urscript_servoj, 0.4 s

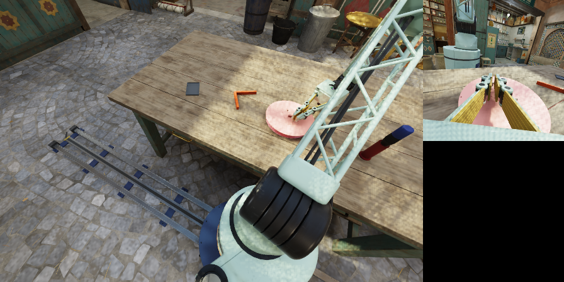R joints 71 61 94 18 103 8, 292 -455 77, -3 98 -18, 100 3 0, 6. Torso joints 6. Base. Camera 41 174 664, 48 -29 -83, -51 -86 0
servoj([1.2407, 1.0713, 1.6344, 0.3108, 1.7970, 0.1332])
rq_move(246)
set_torso([0.006])
set_base([0.000, 0.000, 0.0000])

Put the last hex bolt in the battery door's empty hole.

servoj([1.2417, 1.0788, 1.6304, 0.3097, 1.7935, 0.1315])
rq_move(255)
